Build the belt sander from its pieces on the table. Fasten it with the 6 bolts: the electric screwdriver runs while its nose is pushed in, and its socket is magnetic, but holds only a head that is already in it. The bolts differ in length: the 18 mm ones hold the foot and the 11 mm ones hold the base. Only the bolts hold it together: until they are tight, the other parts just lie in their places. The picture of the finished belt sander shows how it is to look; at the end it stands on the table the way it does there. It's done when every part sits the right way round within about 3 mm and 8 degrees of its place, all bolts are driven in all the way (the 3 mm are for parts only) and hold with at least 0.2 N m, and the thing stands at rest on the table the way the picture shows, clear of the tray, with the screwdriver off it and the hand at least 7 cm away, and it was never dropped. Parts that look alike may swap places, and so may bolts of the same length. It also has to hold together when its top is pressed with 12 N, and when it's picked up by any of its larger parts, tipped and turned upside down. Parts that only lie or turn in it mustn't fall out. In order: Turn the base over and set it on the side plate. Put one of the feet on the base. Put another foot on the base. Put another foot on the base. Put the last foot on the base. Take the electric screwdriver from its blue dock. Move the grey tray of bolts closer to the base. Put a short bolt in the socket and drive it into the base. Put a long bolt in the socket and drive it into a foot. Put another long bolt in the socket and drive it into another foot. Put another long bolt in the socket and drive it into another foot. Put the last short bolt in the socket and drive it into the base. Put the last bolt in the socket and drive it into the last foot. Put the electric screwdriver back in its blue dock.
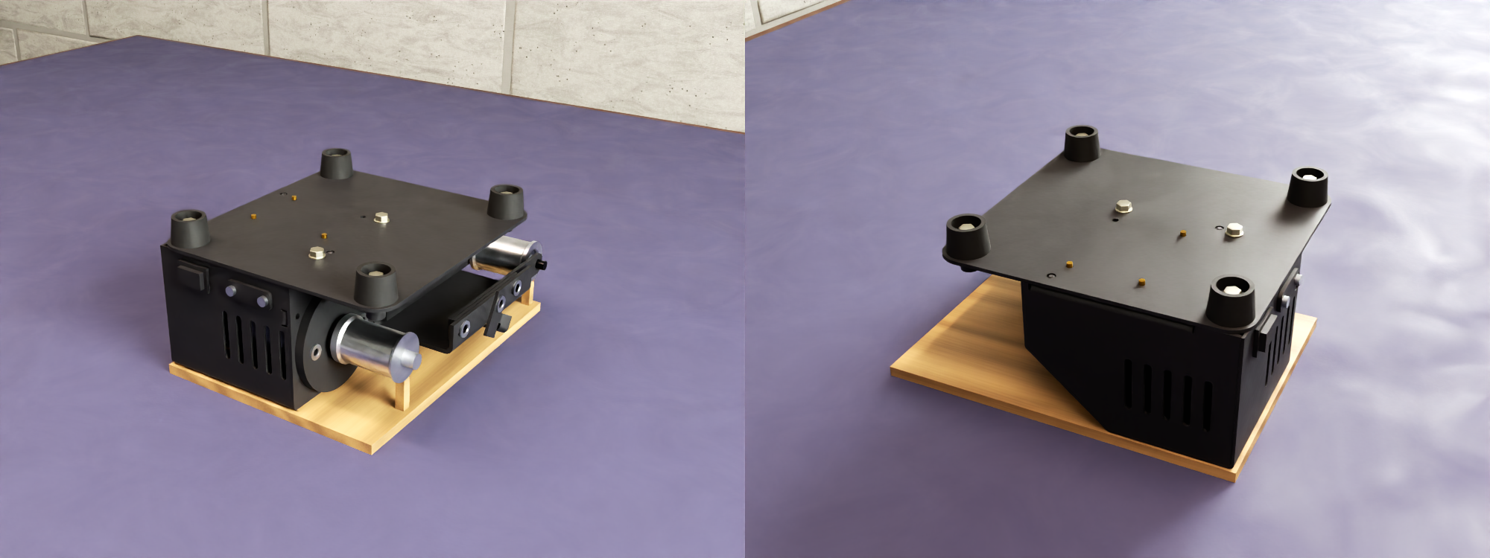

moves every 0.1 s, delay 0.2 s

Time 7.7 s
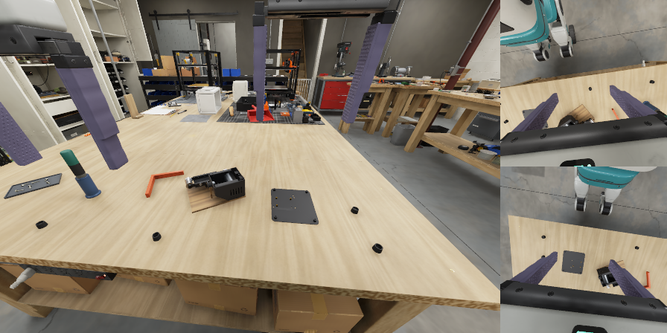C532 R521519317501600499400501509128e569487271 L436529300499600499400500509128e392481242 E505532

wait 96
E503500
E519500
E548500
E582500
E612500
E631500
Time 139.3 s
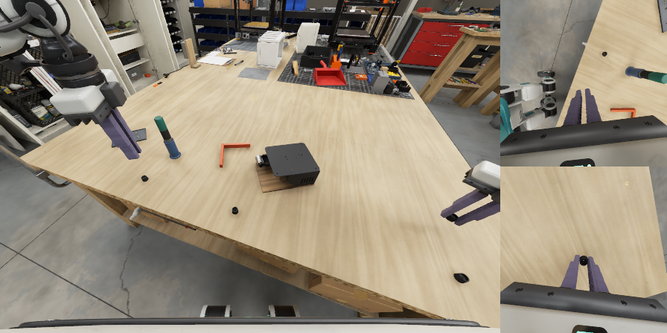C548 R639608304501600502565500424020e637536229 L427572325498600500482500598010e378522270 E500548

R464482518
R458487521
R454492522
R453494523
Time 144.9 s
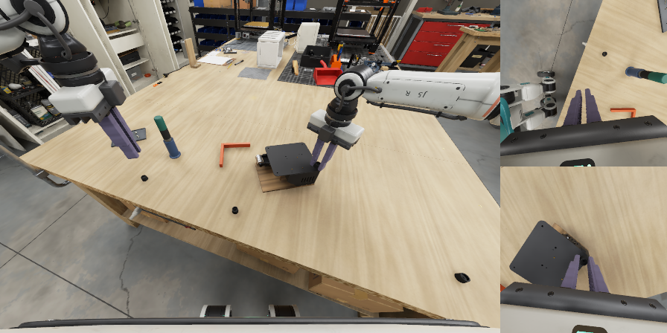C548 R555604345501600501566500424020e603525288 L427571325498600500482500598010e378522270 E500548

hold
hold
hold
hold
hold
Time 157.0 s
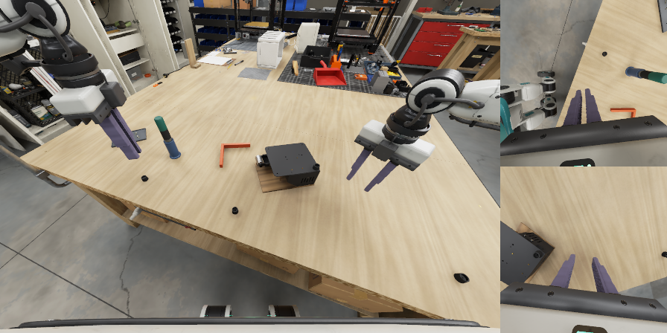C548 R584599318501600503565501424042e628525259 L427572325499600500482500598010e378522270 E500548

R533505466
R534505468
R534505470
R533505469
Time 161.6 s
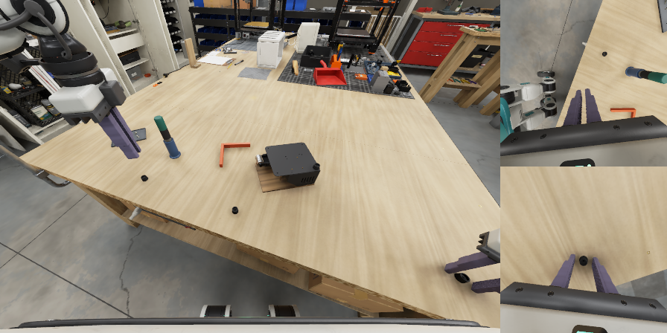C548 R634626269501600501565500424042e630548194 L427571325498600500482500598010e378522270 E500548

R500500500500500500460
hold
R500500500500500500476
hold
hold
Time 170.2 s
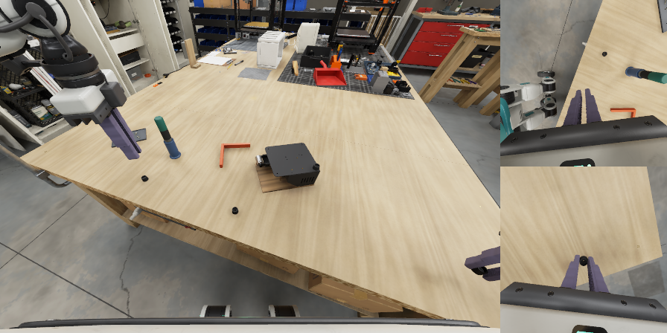C548 R628607272502600502565500424020e631547198 L427572325498600500482500598010e378522270 E500548

R464482522
R462488525
R459494527
R457497527
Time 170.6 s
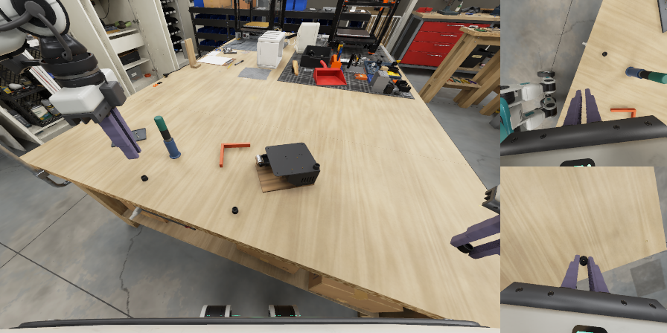C548 R614597281502600501565500424020e636542213 L427571325498600500482500598010e378522270 E500548

R457497527
R457497527
R457498527
R456498527e489480549
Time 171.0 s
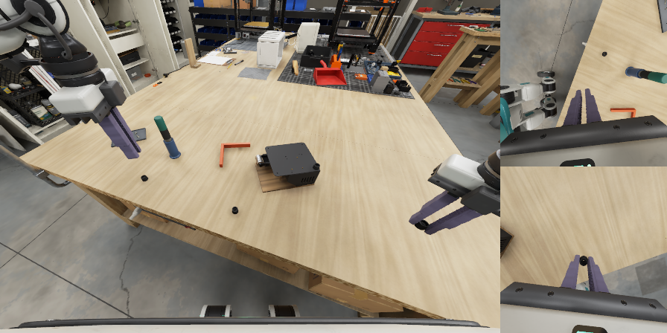C548 R592595295502600501565500424020e637533234 L427571325498600500482500598010e378522270 E500548

R456498526
R457497526
R458498526
R459499526
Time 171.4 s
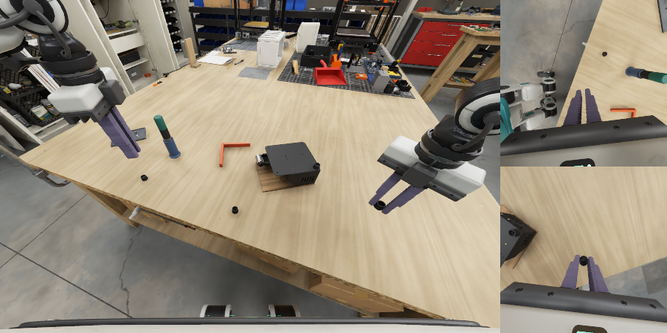C548 R575594305502600501565500424020e629524257 L427571325498600500482500598010e378522270 E500548

R459500526
R459499526
R460499527e467491534
R460498526
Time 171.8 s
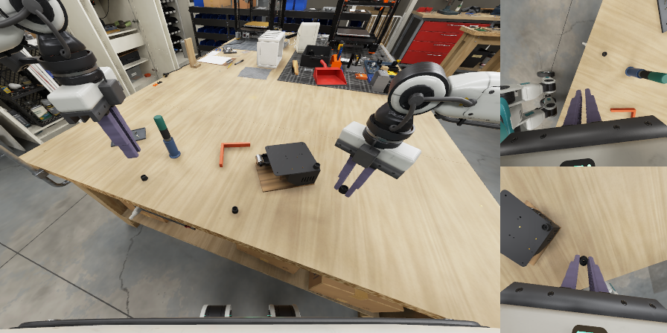C548 R555593318501600501565500424020e616520276 L427571325498600500482500598010e378522270 E500548

R459497526
R458498526
R457499526
R461501524
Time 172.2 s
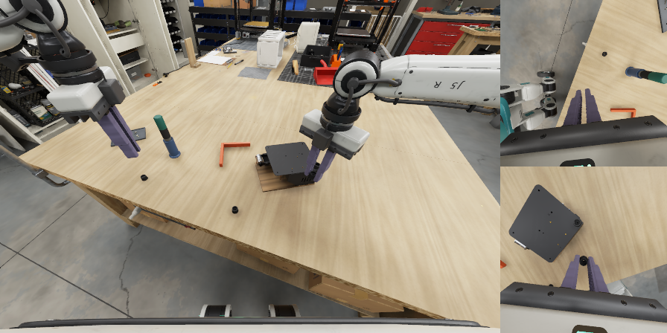C548 R539592328501600501565500424020e599517289 L427571325498600500482500598010e378522270 E500548

R469505520
R479511515
R490518508
R496520503
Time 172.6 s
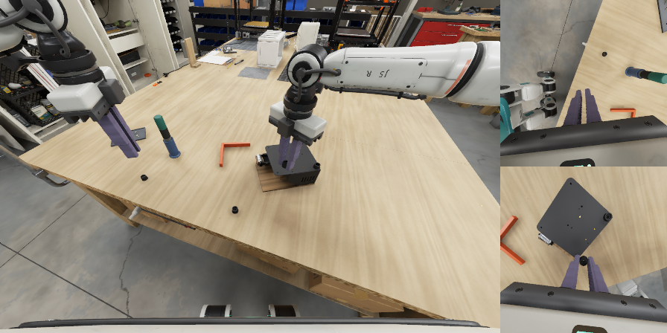C548 R522595338501600501565500424020e585519297 L427571325498600500482500598010e378522270 E500548

R499518501
R501512501
R501506500
hold
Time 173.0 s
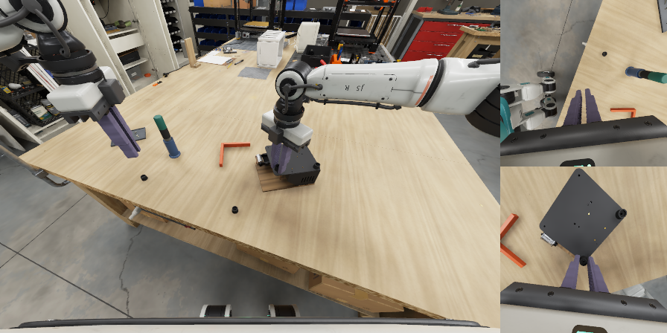C548 R521602338501600502565501424020e583523298 L427571325498600500482500598010e378522270 E500548

hold
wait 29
R500501500
R501503501
R501504501
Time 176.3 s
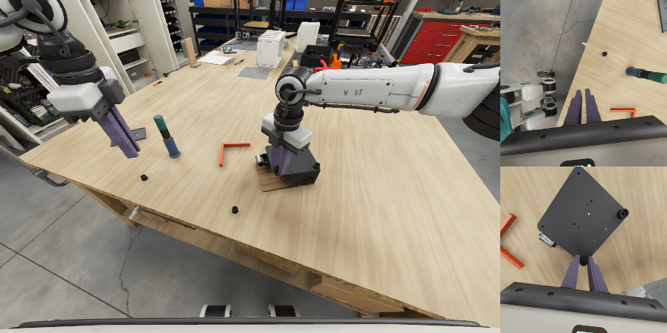C548 R521603338501600502565501424020e584523298 L427571325498600500482500598010e378522270 E500548

R500504501
R500504501
hold
hold
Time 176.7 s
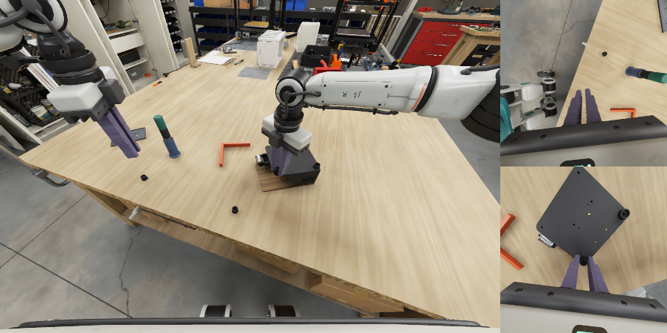C548 R521604339501600502565501424020e583524298 L427571325498600500482500598010e378522270 E500548

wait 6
R500500500500500500515
R500500500500500500512
hold
hold
hold
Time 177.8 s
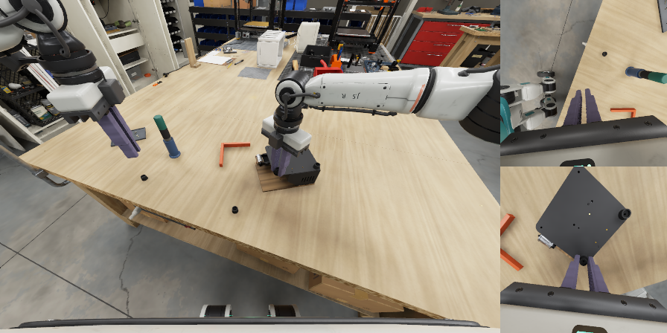C548 R521604339501600502565501424030e583524298 L427571325498600500482500598010e378522270 E500548

hold
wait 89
R500497500
R500491500
R499483500
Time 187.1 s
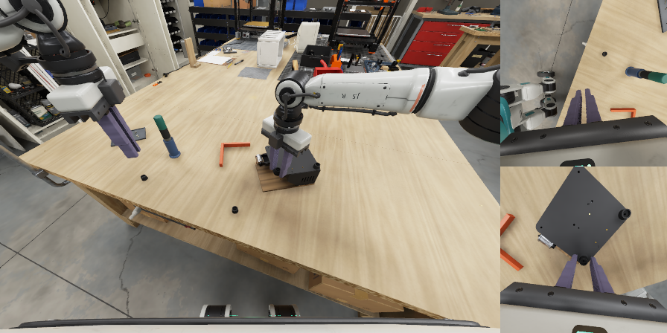C548 R521604339501600502565501424032e583524298 L427571325498600500482500598010e378522270 E500548

R497477498
R491481493500500500510
R482493487
R473503482e485495504
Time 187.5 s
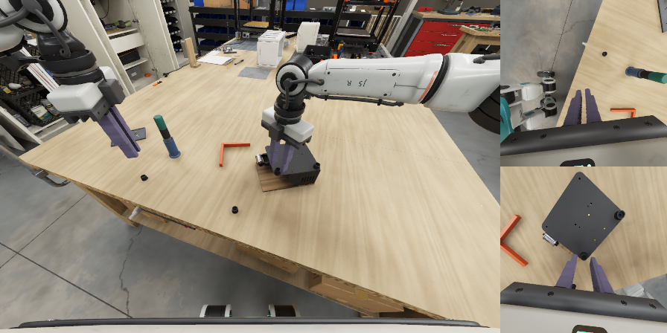C548 R520596338501600502565501424032e583520297 L427571325498600500482500598010e378522270 E500548

R468509478
R465512476
R465513476
R465512476
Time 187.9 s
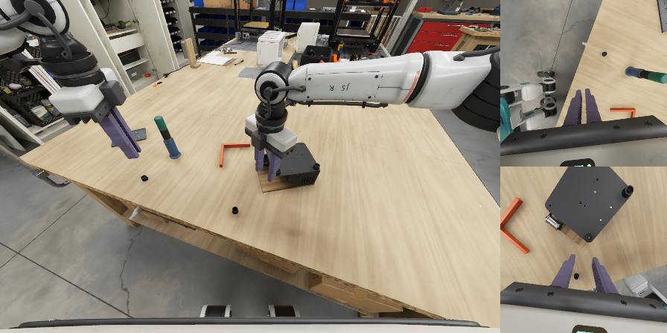C548 R506600328501600502565501424042e575520300 L427571325498600500482500598010e378522270 E500548

R464513476 L500500500
R467516478
R473518483
R482519489
